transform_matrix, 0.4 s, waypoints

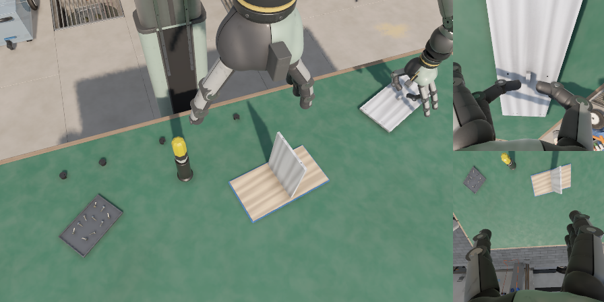R 560 -7 1293, 0 0 -100, 0 100 0, 126, tips 0 -75 145, 23 74 147, 0 74 147, -23 74 147. L 346 673 802, -1 0 -100, -93 -36 1, 22, tips 0 21 129, 23 -102 129, 0 -19 131, -23 -102 129. Base. Camera 802 -132 1634, -46 18 -87, 33 94 2
right matrix: -1.000 0.002 -0.003 0.560 0.002 1.000 -0.002 -0.007 0.003 -0.002 -1.000 1.293; gripper: 0.126; thumb: 0.000 -0.075 0.145; index: 0.023 0.074 0.147; middle: 0.000 0.074 0.147; ring: -0.023 0.074 0.147
left matrix: 0.360 -0.933 -0.010 0.346 -0.933 -0.360 -0.003 0.673 -0.001 0.010 -1.000 0.802; gripper: 0.022; thumb: 0.000 0.021 0.129; index: 0.023 -0.102 0.129; middle: 0.000 -0.019 0.131; ring: -0.023 -0.102 0.129
base: 0.000 0.000 0.000

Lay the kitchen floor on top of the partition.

left matrix: 0.360 -0.933 -0.009 0.346 -0.933 -0.360 -0.002 0.674 -0.002 0.009 -1.000 0.779
